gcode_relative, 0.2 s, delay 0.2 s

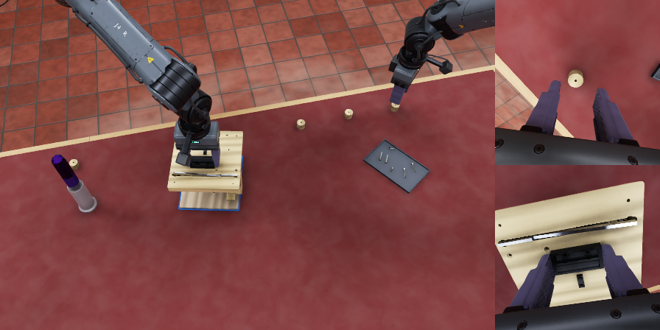R 381 -11 138, -1 0 -100, 42 -91 0, 59. L -89 342 70, 0 0 -100, 100 -10 0, 42. Base. Camera 874 406 1078, -47 -28 -84, -46 89 -4

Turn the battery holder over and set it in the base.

T1 G91 G1 X0.0 Y0.0 Z0.0 A0.0 B0.0 C0.0 S71.9
T2 G91 G1 X-0.6 Y0.7 Z-13.6 A0.0 B0.0 C0.0 S42.2
